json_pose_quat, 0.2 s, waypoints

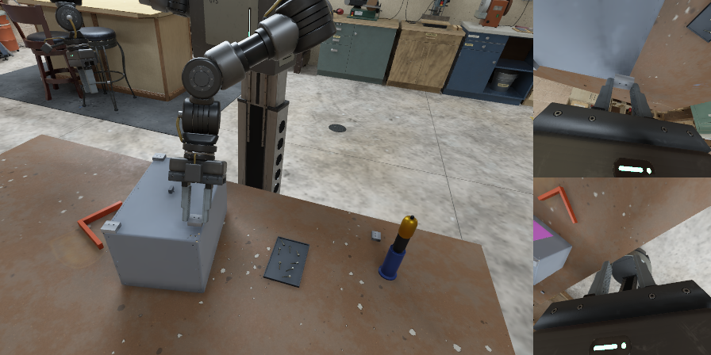R 470 -332 286, 11 21 -97, -19 -96 -23, 39. L 704 310 222, 45 22 -86, -43 90 0, 30. Base. Camera 1058 660 678, -72 -38 -58, -50 87 5
{"right": {"position": [0.470, -0.332, 0.286], "rotation": [0.110, -0.988, 0.102, -0.042], "gripper": 0.039}, "left": {"position": [0.704, 0.310, 0.222], "rotation": [0.254, -0.213, 0.942, 0.057], "gripper": 0.030}, "base": [0.000, 0.000, 0.000]}

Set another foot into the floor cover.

{"left": {"position": [0.709, 0.312, 0.221], "gripper": 0.024}}
